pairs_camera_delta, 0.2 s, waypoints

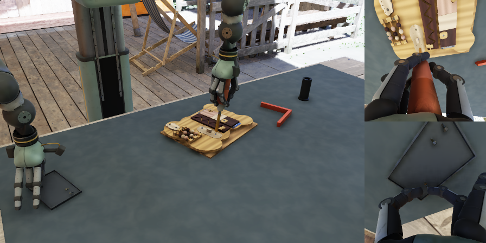R -416 181 948, 0 88 48, 11 48 -87, 8, tips 0 -13 129, 23 103 129, 0 12 130, -23 102 129. L 141 -73 1118, -3 89 46, 85 -22 48, 27, tips 0 15 144, 23 0 146, 0 -30 147, -23 -1 146. Base. Camera 644, 0 -87 -50

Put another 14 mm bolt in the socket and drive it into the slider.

R: position x=+0 y=+0 z=-1 grip=-1 thumb thumb_x=+0 thumb_y=+0 thumb_z=+0 index index_x=+0 index_y=+0 index_z=+0 middle middle_x=+0 middle_y=+0 middle_z=+1 ring ring_x=+0 ring_y=-1 ring_z=+1 | L: position x=-18 y=+3 z=-10 rotation rx=+4.0 ry=+3.5 rz=-6.2 grip=-15 thumb thumb_x=+0 thumb_y=-17 thumb_z=-8 index index_x=+0 index_y=+0 index_z=+0 middle middle_x=+0 middle_y=+28 middle_z=-9 ring ring_x=+0 ring_y=+0 ring_z=+0 | base forward=+0 left=+0 turn_left=+0.0
